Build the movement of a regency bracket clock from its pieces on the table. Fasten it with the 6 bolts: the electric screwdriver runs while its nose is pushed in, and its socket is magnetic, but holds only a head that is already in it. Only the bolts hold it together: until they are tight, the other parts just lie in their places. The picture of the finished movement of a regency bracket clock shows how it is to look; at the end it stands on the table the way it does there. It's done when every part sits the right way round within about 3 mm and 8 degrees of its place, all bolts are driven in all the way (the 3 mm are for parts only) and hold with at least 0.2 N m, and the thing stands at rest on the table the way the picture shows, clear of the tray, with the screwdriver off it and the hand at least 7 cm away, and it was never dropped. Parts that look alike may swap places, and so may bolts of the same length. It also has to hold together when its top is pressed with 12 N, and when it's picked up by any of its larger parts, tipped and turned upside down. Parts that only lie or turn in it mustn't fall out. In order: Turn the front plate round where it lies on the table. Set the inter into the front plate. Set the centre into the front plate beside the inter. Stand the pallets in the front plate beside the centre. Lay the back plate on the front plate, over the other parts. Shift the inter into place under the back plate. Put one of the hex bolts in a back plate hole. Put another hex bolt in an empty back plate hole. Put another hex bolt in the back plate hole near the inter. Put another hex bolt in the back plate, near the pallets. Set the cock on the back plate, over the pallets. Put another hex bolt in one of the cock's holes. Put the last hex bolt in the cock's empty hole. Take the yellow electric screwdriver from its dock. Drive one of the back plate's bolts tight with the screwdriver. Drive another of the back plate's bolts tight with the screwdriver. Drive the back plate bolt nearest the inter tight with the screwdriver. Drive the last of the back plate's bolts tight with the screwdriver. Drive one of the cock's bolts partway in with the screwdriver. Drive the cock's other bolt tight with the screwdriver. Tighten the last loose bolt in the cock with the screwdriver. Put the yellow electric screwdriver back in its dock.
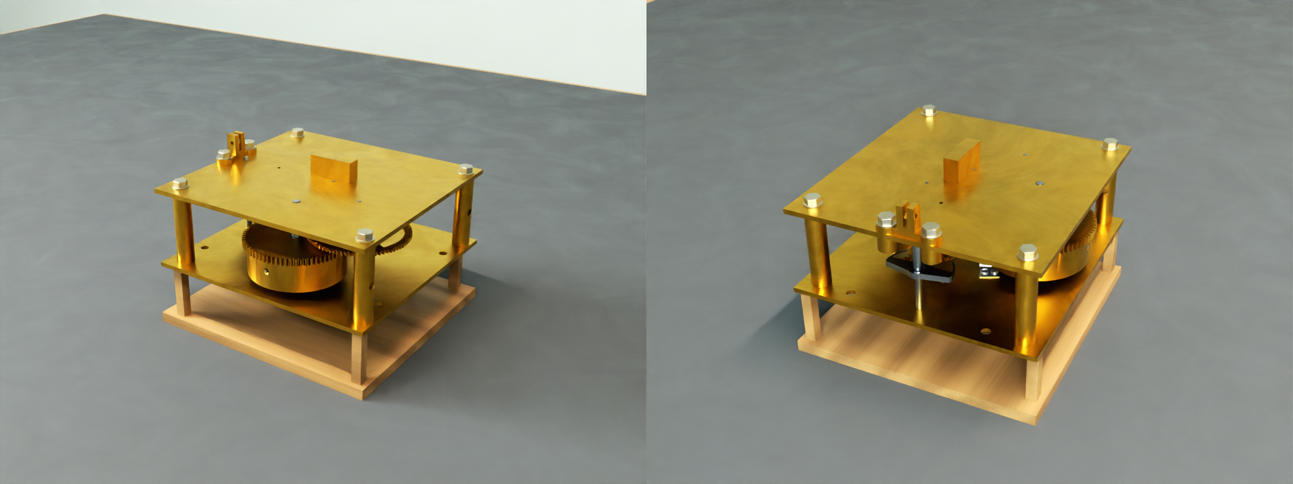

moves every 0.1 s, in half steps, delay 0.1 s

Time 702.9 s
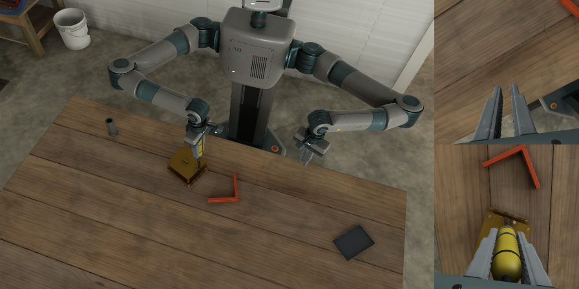C555 R489815456500600499452499413031e417748502 L595815446499600500423499564014e678752465

hold
hold
hold
hold
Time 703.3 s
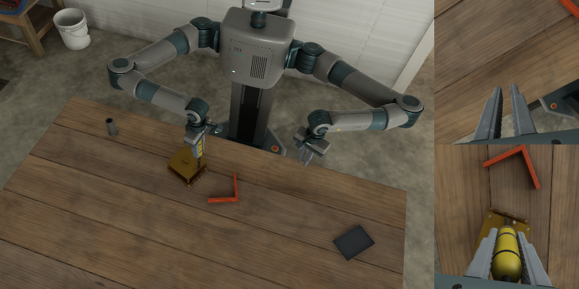C555 R488815456500600499452499412031e417748502 L595815446499600500423499564014e678752465

hold
hold
hold
hold
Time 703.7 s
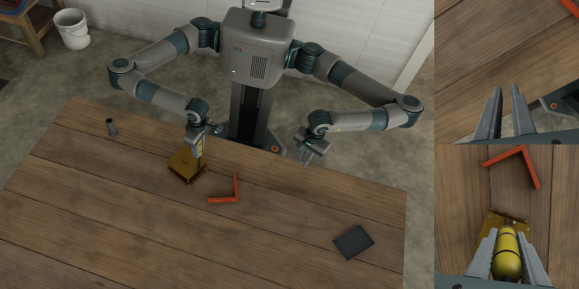C555 R488815456500600499452499412031e417748502 L595815446499600500423499564014e678752465

R497500505
hold
R494500503
R496500503
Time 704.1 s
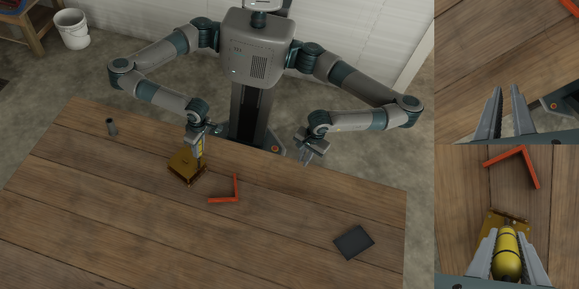C555 R488814456500600499452499412031e417748502 L595815446499600500423499564014e678752465

R498502502e507496495
R501502504
hold
R502500508
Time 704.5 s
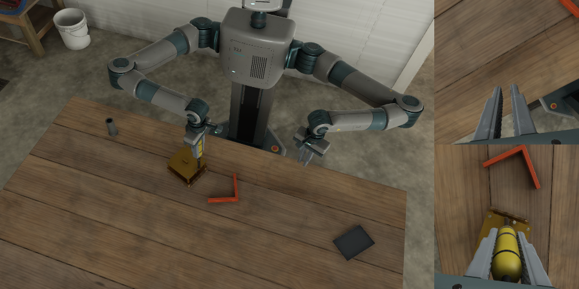C555 R488815456500600499452499413031e417748502 L595815446499600500423499564014e678753465

R500500510
R498500511
R494502511
R493502507
